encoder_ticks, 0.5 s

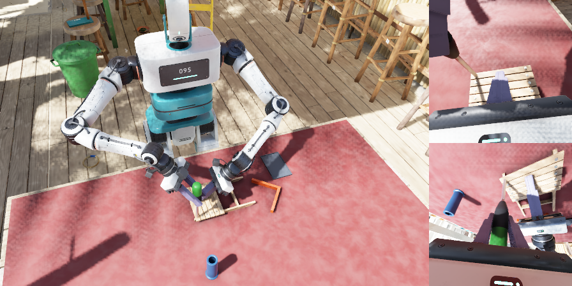R joints 73 43 -82 100 77 -49 1, 555 -64 163, 36 53 -77, -82 57 0, 35. L joints 57 26 -82 81 97 -44 127, 476 -54 40, 1 -72 -69, -100 0 -1, 0. Torso joints 373. Base. Camera 1231 -249 1186, -66 23 -72, 32 95 1
2881,2540,1117,3190,2922,1492,2064,35,2701,2349,1117,2969,3156,1547,3495,0,373,0,0,2048

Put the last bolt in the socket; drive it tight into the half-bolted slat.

2876,2539,1115,3184,2919,1498,2061,0,2699,2343,1111,2957,3154,1540,3494,0,372,0,0,2048
